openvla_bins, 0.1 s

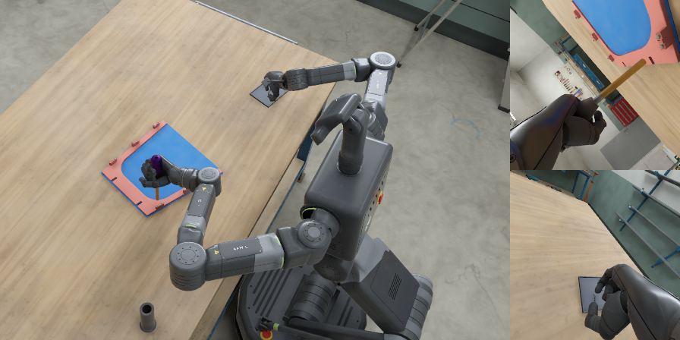R 49 -281 2153, -25 56 79, -29 -82 49, 8, tips 17 30 107, 18 64 107, 6 43 73, -10 40 65, -21 39 59. L -350 29 1713, -94 27 -21, 34 68 -65, 0, tips 36 -63 103, 20 -36 70, 6 -35 71, -9 -30 66, -21 -29 65. Base. Camera 1631, 12 -58 -80

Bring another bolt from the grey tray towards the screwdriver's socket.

131 126 135 125 138 148 23 128 128 128 128 128 128 128 128 128 128 128 128 128 128 128 128 128 128 128 128 128 0 128 128 128 128 128 128 128 128 128 128 128 128 128 128 128 128 128 128
